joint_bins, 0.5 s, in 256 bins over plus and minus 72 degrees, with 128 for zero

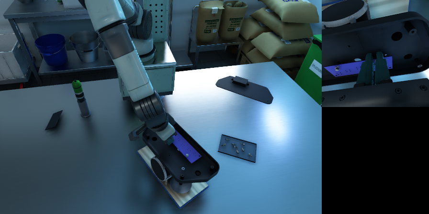R joints 27 48 31 111 -7 35 -110, 418 20 894, -15 33 -93, -91 -41 0, 8. Camera 883 -114 1517, -70 16 -69, 20 98 2

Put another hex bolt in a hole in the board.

128 129 128 128 128 128 128 1
